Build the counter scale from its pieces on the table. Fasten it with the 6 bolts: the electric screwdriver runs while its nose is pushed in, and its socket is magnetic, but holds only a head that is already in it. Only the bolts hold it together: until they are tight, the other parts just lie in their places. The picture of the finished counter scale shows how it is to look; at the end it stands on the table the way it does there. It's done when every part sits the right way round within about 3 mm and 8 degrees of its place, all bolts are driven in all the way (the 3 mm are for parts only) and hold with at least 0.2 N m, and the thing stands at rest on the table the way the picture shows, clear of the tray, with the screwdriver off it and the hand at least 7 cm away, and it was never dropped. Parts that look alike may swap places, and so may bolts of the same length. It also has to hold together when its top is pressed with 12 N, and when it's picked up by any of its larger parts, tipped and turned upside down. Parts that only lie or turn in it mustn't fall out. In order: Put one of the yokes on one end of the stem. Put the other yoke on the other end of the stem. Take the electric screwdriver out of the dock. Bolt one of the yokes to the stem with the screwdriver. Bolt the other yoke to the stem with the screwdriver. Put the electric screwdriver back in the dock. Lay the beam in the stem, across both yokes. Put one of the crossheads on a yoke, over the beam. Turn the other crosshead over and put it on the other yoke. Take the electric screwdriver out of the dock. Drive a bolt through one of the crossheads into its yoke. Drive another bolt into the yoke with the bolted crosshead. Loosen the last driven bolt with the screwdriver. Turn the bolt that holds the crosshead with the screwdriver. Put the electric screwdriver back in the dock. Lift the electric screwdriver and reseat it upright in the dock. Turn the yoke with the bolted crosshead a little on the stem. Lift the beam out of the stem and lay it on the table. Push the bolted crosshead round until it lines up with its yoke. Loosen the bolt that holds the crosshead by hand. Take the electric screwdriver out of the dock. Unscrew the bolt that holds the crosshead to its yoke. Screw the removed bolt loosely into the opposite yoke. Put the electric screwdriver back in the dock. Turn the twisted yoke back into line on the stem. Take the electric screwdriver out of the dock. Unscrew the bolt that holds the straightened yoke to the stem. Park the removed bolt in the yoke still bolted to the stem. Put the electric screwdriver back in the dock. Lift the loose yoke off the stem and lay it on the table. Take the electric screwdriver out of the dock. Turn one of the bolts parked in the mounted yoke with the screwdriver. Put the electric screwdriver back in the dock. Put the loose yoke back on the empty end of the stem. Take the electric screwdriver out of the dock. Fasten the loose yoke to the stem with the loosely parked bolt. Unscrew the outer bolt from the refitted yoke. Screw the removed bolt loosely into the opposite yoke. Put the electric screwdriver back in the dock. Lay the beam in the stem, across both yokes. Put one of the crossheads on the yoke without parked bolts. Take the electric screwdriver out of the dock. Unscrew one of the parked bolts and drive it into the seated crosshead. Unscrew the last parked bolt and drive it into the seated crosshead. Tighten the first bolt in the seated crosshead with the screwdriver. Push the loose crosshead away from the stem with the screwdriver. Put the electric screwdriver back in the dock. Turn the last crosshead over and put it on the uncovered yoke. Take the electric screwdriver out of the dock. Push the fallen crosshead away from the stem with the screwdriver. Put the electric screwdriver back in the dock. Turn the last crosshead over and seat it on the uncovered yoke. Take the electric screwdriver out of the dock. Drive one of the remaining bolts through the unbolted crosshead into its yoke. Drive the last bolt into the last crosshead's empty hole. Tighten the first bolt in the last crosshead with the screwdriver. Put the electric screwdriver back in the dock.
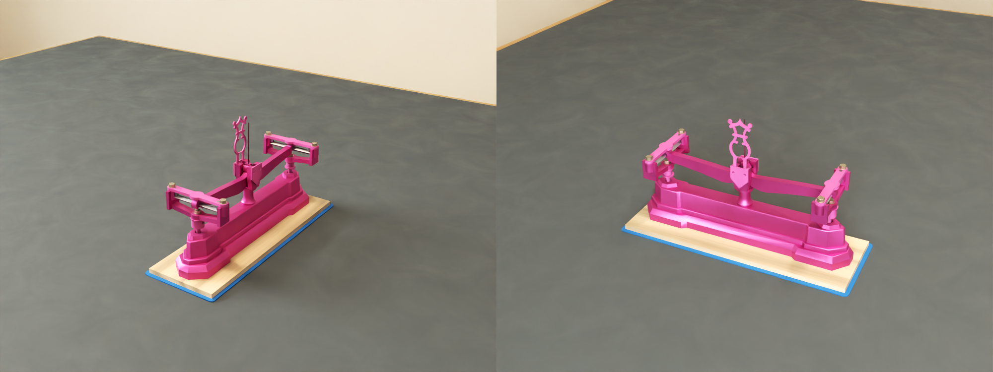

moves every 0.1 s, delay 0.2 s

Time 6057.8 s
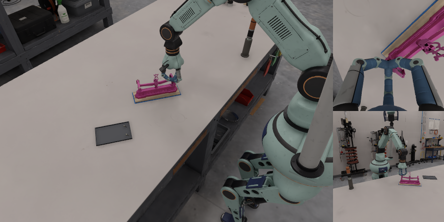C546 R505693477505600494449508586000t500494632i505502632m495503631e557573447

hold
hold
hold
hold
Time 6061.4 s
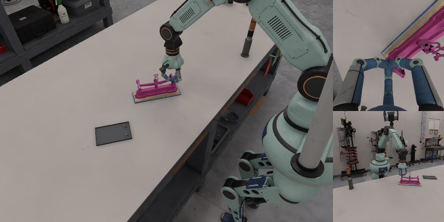C546 R505693477505600494449508586000t500494632i505502632m495503631e557573447

hold
hold
hold
hold
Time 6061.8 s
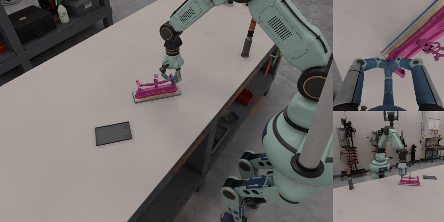C546 R505693477505600494449508586000t500494632i505502632m495503631e557573447

hold
hold
hold
hold
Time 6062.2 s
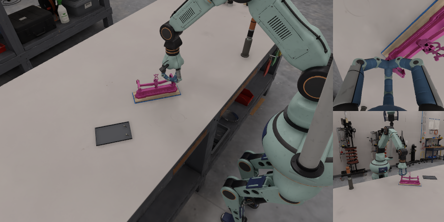C546 R505693477505600494449508586000t500494632i505502632m495503631e557573447

hold
hold
hold
hold
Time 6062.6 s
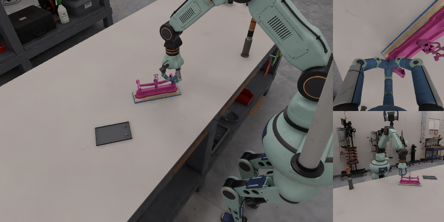C546 R505693477505600494449508586000t500494632i505502632m495503631e557573447

hold
hold
hold
hold
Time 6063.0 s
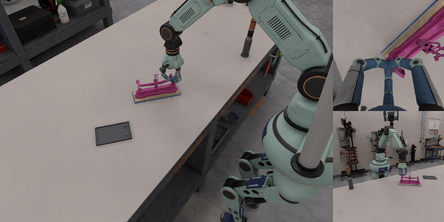C546 R505693477505600494449508586000t500494632i505502632m495503631e557573447

hold
hold
hold
hold
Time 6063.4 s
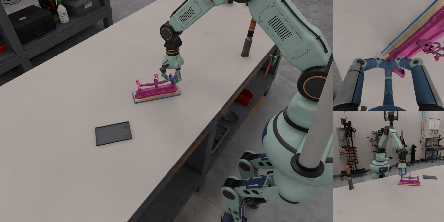C546 R505693477505600494449508586000t500494632i505502632m495503631e557573447

hold
hold
hold
hold
